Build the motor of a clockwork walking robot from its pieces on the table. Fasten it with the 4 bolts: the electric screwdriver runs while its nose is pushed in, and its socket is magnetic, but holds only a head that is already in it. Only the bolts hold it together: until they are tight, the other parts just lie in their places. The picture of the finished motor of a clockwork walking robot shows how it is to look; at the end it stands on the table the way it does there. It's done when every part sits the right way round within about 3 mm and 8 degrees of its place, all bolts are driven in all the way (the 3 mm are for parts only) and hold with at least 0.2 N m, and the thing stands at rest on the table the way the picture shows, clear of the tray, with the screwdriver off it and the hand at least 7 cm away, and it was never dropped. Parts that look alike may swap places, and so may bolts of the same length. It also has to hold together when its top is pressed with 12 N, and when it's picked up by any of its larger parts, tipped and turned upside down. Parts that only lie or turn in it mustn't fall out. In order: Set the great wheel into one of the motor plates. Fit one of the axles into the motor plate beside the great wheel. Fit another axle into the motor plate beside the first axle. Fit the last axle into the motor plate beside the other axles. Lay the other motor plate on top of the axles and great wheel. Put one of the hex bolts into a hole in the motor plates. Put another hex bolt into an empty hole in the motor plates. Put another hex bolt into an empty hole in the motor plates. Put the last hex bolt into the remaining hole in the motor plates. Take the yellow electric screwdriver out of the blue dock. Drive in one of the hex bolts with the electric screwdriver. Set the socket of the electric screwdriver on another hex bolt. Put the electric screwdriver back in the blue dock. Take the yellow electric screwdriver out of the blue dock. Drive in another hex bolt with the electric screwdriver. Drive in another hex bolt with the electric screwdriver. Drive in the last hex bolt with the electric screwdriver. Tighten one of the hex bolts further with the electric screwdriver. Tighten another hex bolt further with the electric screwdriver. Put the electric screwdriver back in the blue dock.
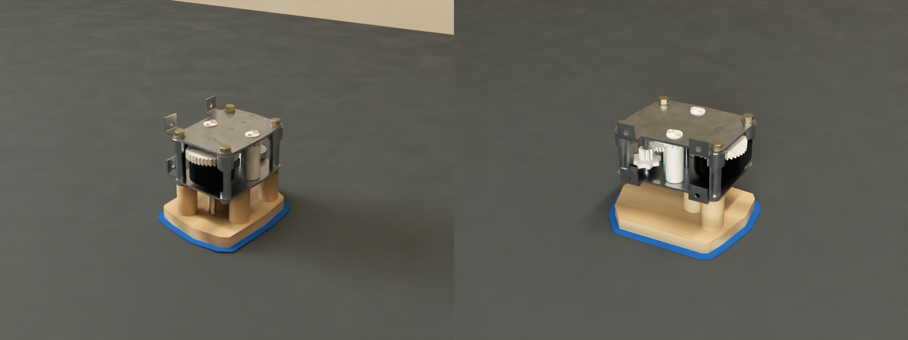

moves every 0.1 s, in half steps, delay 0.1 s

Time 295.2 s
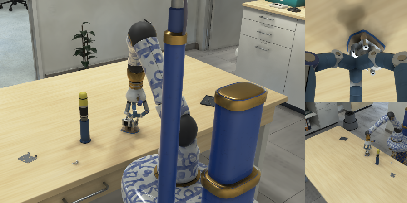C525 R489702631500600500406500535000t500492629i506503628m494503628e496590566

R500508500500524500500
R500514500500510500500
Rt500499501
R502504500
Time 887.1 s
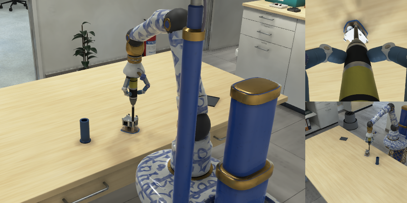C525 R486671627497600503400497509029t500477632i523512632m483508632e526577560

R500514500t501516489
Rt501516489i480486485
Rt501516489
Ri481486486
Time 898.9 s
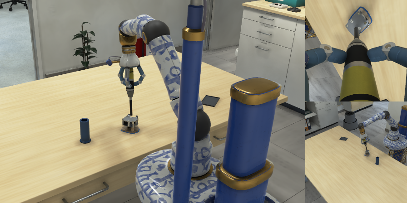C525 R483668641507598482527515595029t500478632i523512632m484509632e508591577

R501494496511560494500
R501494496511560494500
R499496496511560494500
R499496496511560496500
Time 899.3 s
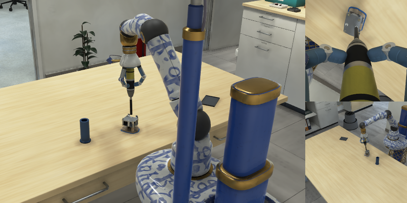C525 R484668640506599488567505574029t500478632i523512632m484509632e506589572

R501496496511560498500
R501496496511560498500t500515489
R498496498511560498500
R498496498510558500500
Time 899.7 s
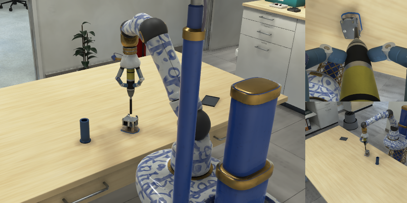C525 R484668640504600494593498537029t500478632i523512632m484509632e505587568

R501498496508554500500m519490485
R500498498506544499500
R498498498504528501500
R498498500502514500500
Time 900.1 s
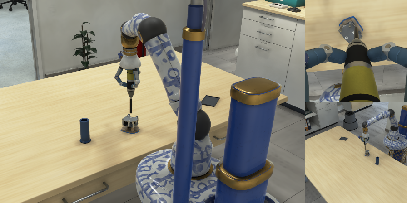C525 R484667639503600499600497498029t500477632i523512632m484509632e504586564

R500498500502506500500
hold
R500496498500500500500
hold
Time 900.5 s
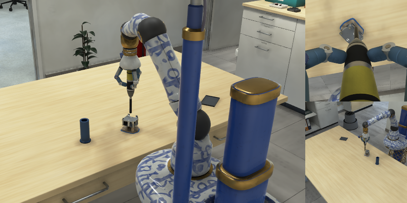C525 R483668640502600500600498491029t500477632i523512632m484509632e504585564

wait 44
R500498500
R493498496
R483498492
R481502492498500500500
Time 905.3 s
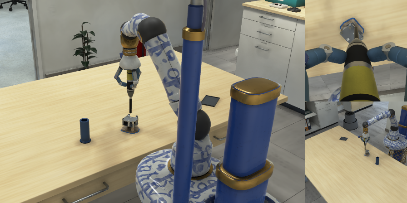C525 R483668639502600500600498491029t500477632i523512632m484509632e504585563

R485506493
R493504496
hold
hold
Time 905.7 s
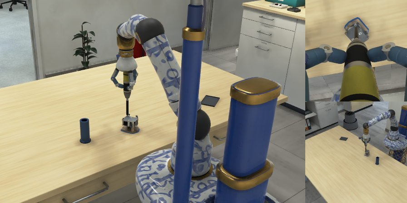C525 R480669638503600499600497491029t500477632i523512632m484509632e503586563

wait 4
Rm518489486
hold
hold
hold
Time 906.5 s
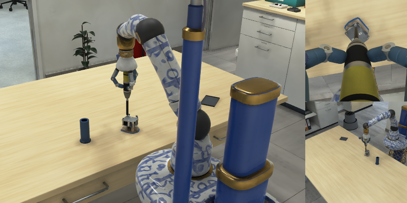C525 R480669638503600499600497491029t500477632i523512632m484509632e503586563

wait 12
R498498500
R498500502
R498502502
R500502500
hold
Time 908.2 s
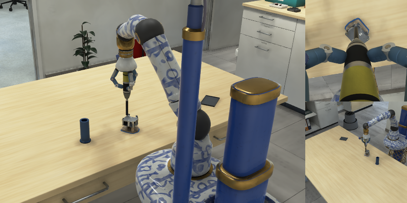C525 R479669638503600499600497491029t500477632i523512632m484509632e502586564

R500498498
R502498498500494500500
R504498501500484500500
R505498503500474500500
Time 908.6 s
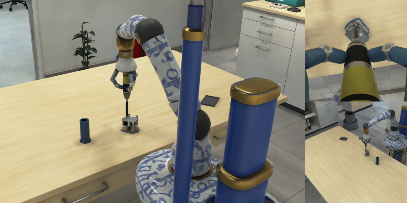C525 R479670638503600499600497493029t500477632i523512632m484509632e502586564

R503498505500470500500
R501496504500470500500
R500496502500470500500m519490486
R498498500500470500500
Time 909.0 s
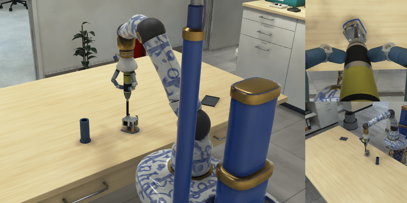C525 R480670639503600499599497513029t500477632i523512632m484509632e504586564

R498498500500470502500
R498498498500470502500
R501498496500470500500
R501498496500470500500
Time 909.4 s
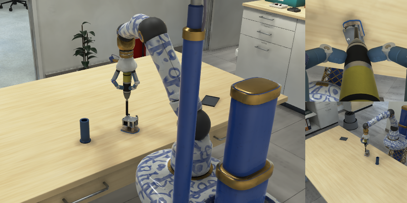C525 R480670639503600500593498536029t500478632i523512632m484509632e505585565

R502498498500468500500
R504498501500470502500
R503500503500470502500
R503498503500470500500
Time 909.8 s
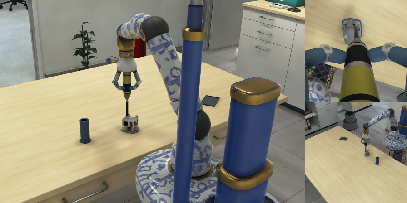C525 R480670638503600501583498556029t500478632i523512632m484509632e507585565

R502498502500470500500
R501498504500470500500
R500498502500470500500
R500498500498470500500
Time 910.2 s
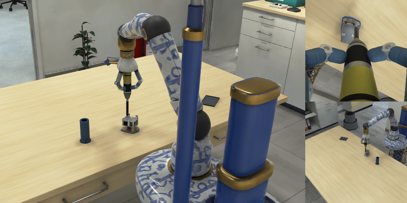C525 R480670639502600501568497573029t500478632i523512632m484509632e508584566

R500498500500470502500
R500500500500470502500
R500500500500470500500
R500500500500476500500
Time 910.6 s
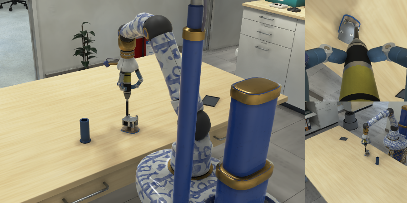C525 R480670639502600501549498587029t500478632i523512632m484509632e509584566

hold
hold
hold
hold
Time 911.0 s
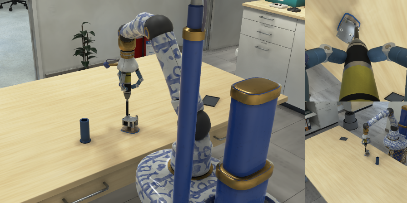C525 R480670639502600502540498592029t500478632i523512632m484509632e510584566

hold
hold
hold
Rt500516488
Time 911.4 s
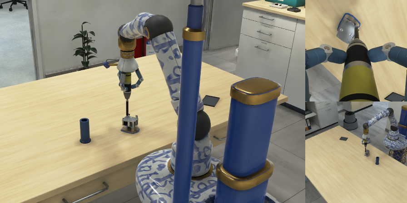C525 R480670639502600502540498592029t500478632i523512632m484509632e510584566

hold
hold
hold
hold
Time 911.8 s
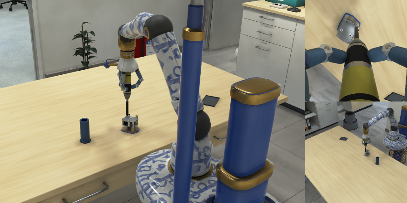C525 R480670639502600502540498592029t500478632i523512632m484509632e510584566

hold
hold
hold
hold
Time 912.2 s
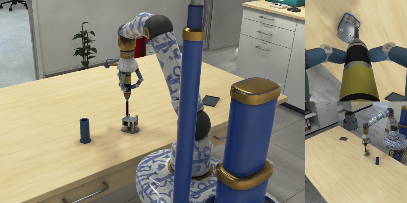C525 R480670639502600502540498592029t500478632i523512632m484509632e510584566

hold
hold
hold
hold
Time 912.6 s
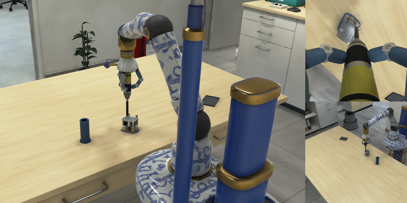C525 R480670639502600502540498592029t500478632i523512632m484509632e510584566

R500500500
hold
hold
hold
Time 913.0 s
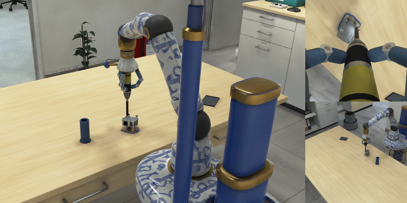C525 R480670639502600501540498592029t500478632i523512632m484509632e510584566

hold
hold
hold
R500498500
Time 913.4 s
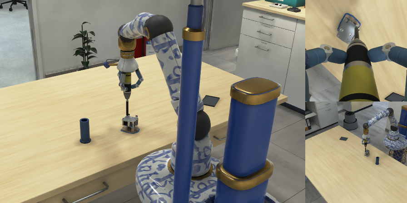C525 R480670639502600502540498592029t500478632i523512632m484509632e510584566

R500496500
R500496498500510500500
R501496496500522500500
R501496496500528500500
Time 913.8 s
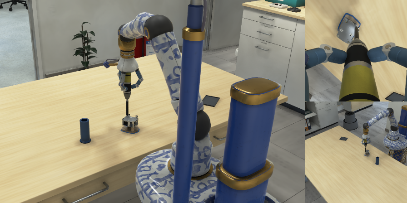C525 R480670639502600501543498590029t500478632i523512632m484509632e510584566

R498498498500530500500
R497498497500530500500
R496498499500530500500
R498496502500530500500
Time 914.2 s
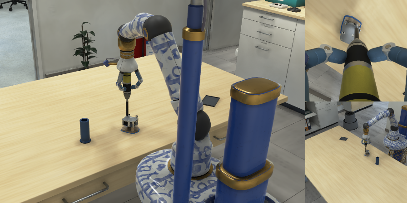C525 R480670638502600501561498579029t500478632i523512632m484509632e509584566

R500498502500530500500m518490486
R500498500502530500500
R500498500502530500500
R502498500500530500500
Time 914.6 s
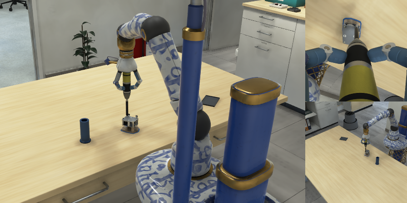C525 R480670639503600501577498563029t500478632i523512632m484509632e507585565

R502498498500530500500e489504495
R502498498502530500500
R499498496502530500500
R498498498500530500500
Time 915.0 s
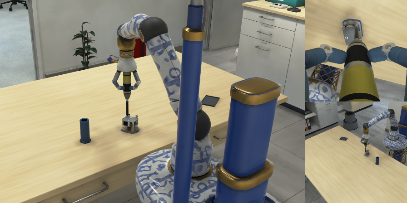C525 R480670638502600500590498544029t500478632i523512632m484509632e505585564

R498498498500530500500
R498498498500530500500
R498498498500530500500
R498498500500530500500
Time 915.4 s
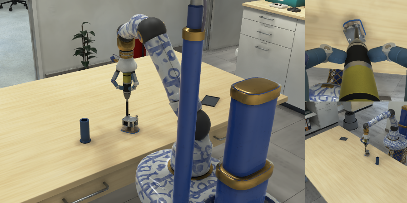C525 R480670638502600500597498522029t500478632i523512632m484509632e504586564

R498498502500530500500
R500498502502530500500
R500498500502530500500
R500498500500520500500
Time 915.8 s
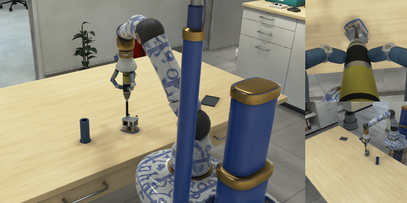C525 R479670638502600500600498500029t500478632i523512632m483509632e503586564

hold
hold
hold
hold
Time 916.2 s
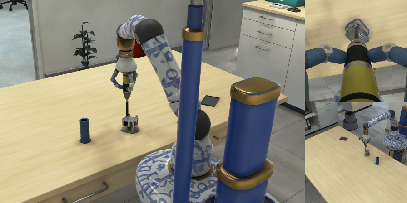C525 R479670638502600499600498491029t500478632i523512632m484509632e502587564

hold
hold
hold
hold
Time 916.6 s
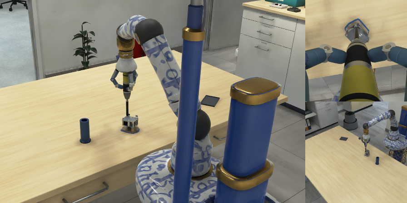C525 R479670638502600499600498491029t500478632i523512632m484509632e502587563

hold
hold
hold
Ri480487485
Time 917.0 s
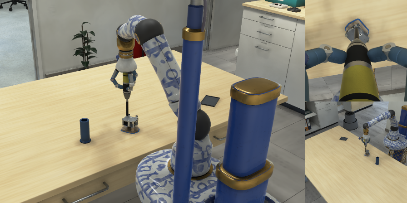C525 R479670638502600499600498491029t500478632i523512632m484509632e502587563

hold
hold
hold
hold
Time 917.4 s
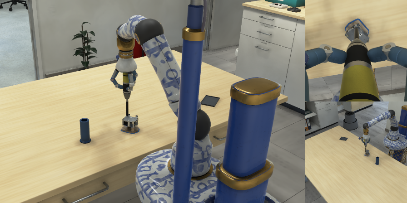C525 R479670638502600499600498491029t500478632i523512632m484509632e502587563

hold
hold
hold
hold
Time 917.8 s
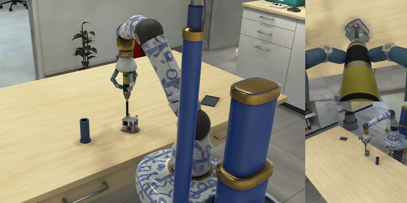C525 R479670638502600499600498491029t500478632i523512632m484509632e502587563

hold
hold
hold
hold
